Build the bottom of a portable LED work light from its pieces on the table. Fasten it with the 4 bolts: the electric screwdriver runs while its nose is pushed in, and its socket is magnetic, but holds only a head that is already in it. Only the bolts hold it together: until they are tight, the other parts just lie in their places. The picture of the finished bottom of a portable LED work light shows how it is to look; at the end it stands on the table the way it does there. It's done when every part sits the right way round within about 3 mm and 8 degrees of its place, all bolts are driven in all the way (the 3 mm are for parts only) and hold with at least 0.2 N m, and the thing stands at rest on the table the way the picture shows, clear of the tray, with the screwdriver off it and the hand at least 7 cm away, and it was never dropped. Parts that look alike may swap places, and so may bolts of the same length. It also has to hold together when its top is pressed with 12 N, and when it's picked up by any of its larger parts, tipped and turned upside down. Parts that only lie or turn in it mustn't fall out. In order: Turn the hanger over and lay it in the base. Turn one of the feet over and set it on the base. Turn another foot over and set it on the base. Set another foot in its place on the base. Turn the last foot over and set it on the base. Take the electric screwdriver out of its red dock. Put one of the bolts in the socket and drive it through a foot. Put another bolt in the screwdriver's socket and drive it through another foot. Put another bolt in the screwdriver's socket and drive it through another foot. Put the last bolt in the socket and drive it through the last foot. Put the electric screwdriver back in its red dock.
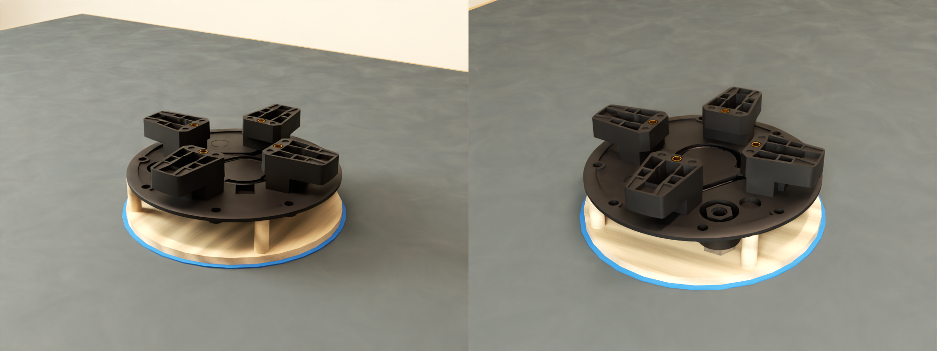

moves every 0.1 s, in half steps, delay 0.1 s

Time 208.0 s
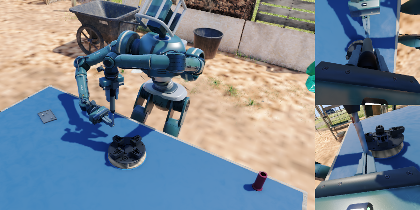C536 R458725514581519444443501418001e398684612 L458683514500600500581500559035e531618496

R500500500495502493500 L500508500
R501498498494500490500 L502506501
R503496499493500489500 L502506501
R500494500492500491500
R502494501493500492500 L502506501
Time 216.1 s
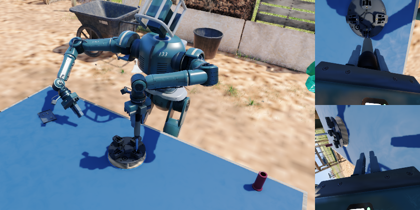C536 R409728534560567456439574529012e391658624 L492686469500600500581500559035e566624484

R448500519542538499500
R446500518541538500500 L499498502
R445502520541540500500
R445502520538542501500
R447502521536542505500
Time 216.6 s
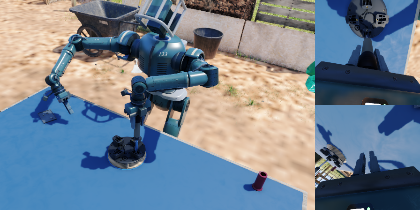C536 R394728540547582467459553574012e390654624 L492687469500600500581500559035e566625484

R447502521534544505500
R447500521534546505500e499482490
R444500521533546507500
R446500522530548508500 L500498500
R446500522527548509500
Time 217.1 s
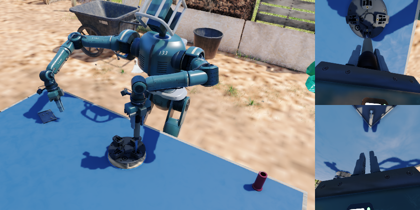C536 R379728546530593478495524597012e390650622 L492687469499600500581501559035e566624483

R446498522526548510500
R447498521524550514500 L500496500
R447498521523550513500
R446498522520550514500
R446502522519550515500e500488484
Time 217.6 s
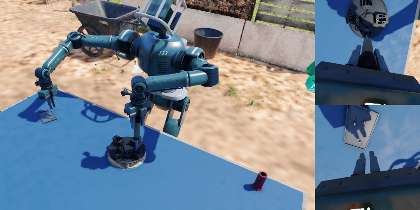C536 R364728552512599491540504592012e390648620 L492687469499600500581500559035e566624483

R450524520516546516500
R457544515511538513500
R475552511507522508500
R493544505502508504500
R499526502
